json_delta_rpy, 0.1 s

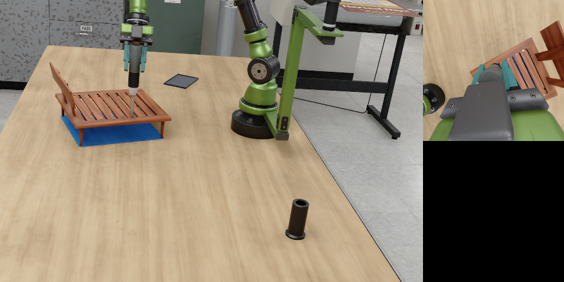R 418 131 235, 2 45 -89, 100 0 2, 36. Camera 432 1802 748, -14 -90 -40, -99 11 10

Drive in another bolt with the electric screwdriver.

{"arm": {"grip": 0.28}}
